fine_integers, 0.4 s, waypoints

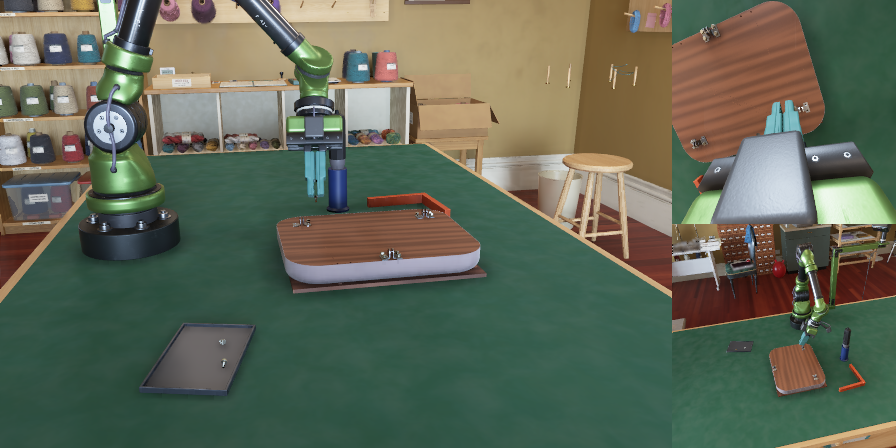R 325 -83 105, -6 -43 -90, -99 15 0, 5. Camera 200 -1078 375, 15 94 -32, 99 -16 -1
32504,-8316,10528,18101,-20977,4205,539

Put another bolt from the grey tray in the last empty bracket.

29337,-8793,9646,15488,-26525,720,510
